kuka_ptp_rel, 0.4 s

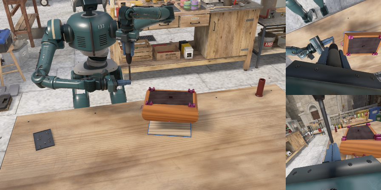R joints 56 18 -75 89 -46 29 -77, 421 170 233, -9 99 -9, 100 9 0, 2. L joints 122 42 -95 100 117 -102 27, 420 179 405, 0 0 -100, 54 84 0, 32. Torso joints 399. Base. Camera 1783 12 994, -84 15 -53, 19 98 -3

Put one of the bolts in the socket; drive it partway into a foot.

R: GRIP(0.0)
L: PTP_REL {A1 -0.78, A2 0.34, A3 -0.21, A4 0.95, A5 -0.67, A6 0.83, A7 0.33}
L: GRIP(0.0)
